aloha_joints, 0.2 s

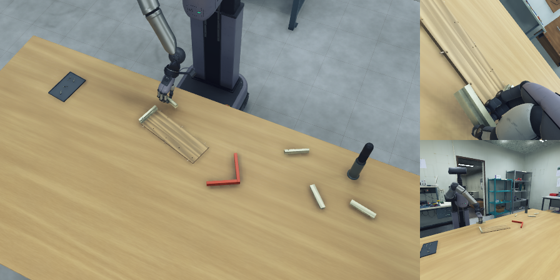R joints 123 -4 39 100 77 48 -61, 507 56 45, 0 1 -100, 98 -19 0, 11, tips 13 28 104, 18 52 105, 3 50 105, -10 48 102. Torso joints 684. Base. Camera 1472 723 1552, -48 -23 -85, -43 91 -1
[2.149, -0.067, 0.688, 1.745, 1.336, 0.833, -1.059, 0.13, 0.013, 0.028, 0.104, 0.018, 0.052, 0.105, 0.003, 0.050, 0.105, -0.010, 0.048, 0.102, 0.684, 0.000, 0.000, 0.000]

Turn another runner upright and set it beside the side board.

[2.105, -0.103, 0.684, 1.716, 1.273, 0.789, -1.073, 0.00, 0.012, 0.038, 0.101, 0.017, 0.046, 0.103, 0.004, 0.047, 0.103, -0.010, 0.047, 0.102, 0.684, 0.000, 0.000, 0.000]
